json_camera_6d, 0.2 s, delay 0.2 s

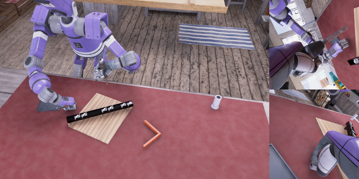R -413 129 1423, -1 71 70, 91 -29 31, 0, tips 17 39 107, 19 52 109, 7 43 74, -10 40 66. L -216 -64 1227, -63 73 -27, 72 41 -55, 0, tips 37 -65 102, 20 -35 72, 5 -34 71, -9 -30 67. Base. Camera 1082, -1 -72 -70
{"right": {"position": [-0.413, 0.129, 1.423], "rotation": [-0.420, -0.639, 0.644, 0.907, -0.288, 0.306], "gripper": 0.000, "thumb": [0.017, 0.039, 0.107], "index": [0.019, 0.052, 0.109], "middle": [0.007, 0.043, 0.074], "ring": [-0.010, 0.040, 0.066]}, "left": {"position": [-0.216, -0.064, 1.227], "rotation": [0.289, 0.544, 0.788, 0.724, 0.415, -0.552], "gripper": 0.000, "thumb": [0.037, -0.065, 0.102], "index": [0.020, -0.035, 0.072], "middle": [0.005, -0.034, 0.071], "ring": [-0.009, -0.030, 0.067]}, "base": [0.000, 0.000, 0.000]}

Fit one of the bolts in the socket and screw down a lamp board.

{"right": {"position": [-0.413, 0.126, 1.419], "rotation": [-0.420, -0.639, 0.644, 0.907, -0.288, 0.306], "gripper": 0.000, "thumb": [0.018, 0.042, 0.104], "index": [0.020, 0.048, 0.106], "middle": [0.007, 0.043, 0.071], "ring": [-0.010, 0.040, 0.063]}, "left": {"position": [-0.216, -0.065, 1.227], "rotation": [0.294, 0.539, 0.790, 0.723, 0.415, -0.552], "gripper": 0.000, "thumb": [0.034, -0.074, 0.096], "index": [0.022, -0.043, 0.055], "middle": [0.005, -0.042, 0.054], "ring": [-0.010, -0.042, 0.049]}, "base": [0.000, 0.000, 0.000]}
